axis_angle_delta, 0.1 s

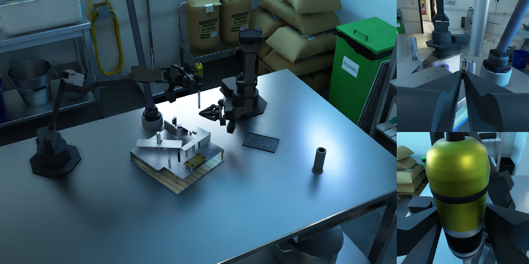R 194 162 326, -12 93 -34, 99 13 0, 34. L 209 160 144, -43 -89 -13, -90 44 0, 3. Camera 1635 -504 1308, -71 32 -63, 42 91 -1

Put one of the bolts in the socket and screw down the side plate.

right position: 0.0 0.0 0.0; rotation: 0.61 0.42 0.67 0.1; gripper: 2.9
left position: -0.2 0.1 0.4; gripper: 0.2
